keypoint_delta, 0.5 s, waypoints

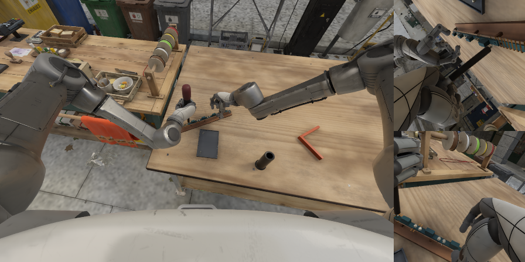R 89 622 494, -24 97 -11, -40 1 92, 21, tips 15 25 122, 17 77 123, 6 47 80, -11 43 72. L -73 531 502, -34 7 94, -94 -13 -33, 0, tips 23 -68 113, 22 -45 68, 6 -43 69, -11 -41 63. Base. Head 0 58. Camera 679, 0 85 53, 100 0 0

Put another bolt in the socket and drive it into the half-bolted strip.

R500516499498501506502501498t500499500m500500500r500500500 L500500500500501500500501500t501497498i499500499m500492496r500498497 B500500500
